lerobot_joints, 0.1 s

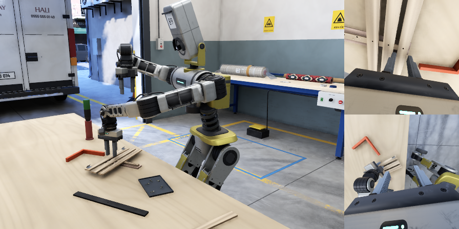R joints 109 50 -79 120 114 -105 135, 336 -173 1070, 1 0 -100, -86 -50 0, 64. L joints 79 3 -99 71 83 -78 -67, 460 -37 796, 0 0 -100, 69 -73 0, 30. Torso joints 371. Base. Camera 666 1272 1306, -36 -90 -24, -93 37 -1
{"right_j1.pos": 108.8, "right_j2.pos": 49.5, "right_j3.pos": -79.1, "right_j4.pos": 120.1, "right_j5.pos": 113.9, "right_j6.pos": -105.0, "right_j7.pos": 134.8, "right_grip.pos": 58, "left_j1.pos": 79.4, "left_j2.pos": 3.1, "left_j3.pos": -98.6, "left_j4.pos": 71.1, "left_j5.pos": 82.6, "left_j6.pos": -78.2, "left_j7.pos": -67.0, "left_grip.pos": 27, "t1.pos": 370.8, "forward.pos": 0.0, "left.pos": 0.0, "turn_left.pos": 0.0}

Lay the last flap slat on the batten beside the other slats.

{"right_j1.pos": 108.8, "right_j2.pos": 49.5, "right_j3.pos": -79.1, "right_j4.pos": 120.1, "right_j5.pos": 113.9, "right_j6.pos": -105.0, "right_j7.pos": 134.8, "right_grip.pos": 58, "left_j1.pos": 80.9, "left_j2.pos": 3.6, "left_j3.pos": -97.4, "left_j4.pos": 72.4, "left_j5.pos": 83.5, "left_j6.pos": -79.9, "left_j7.pos": -66.6, "left_grip.pos": 27, "t1.pos": 370.9, "forward.pos": 0.0, "left.pos": 0.0, "turn_left.pos": 0.0}
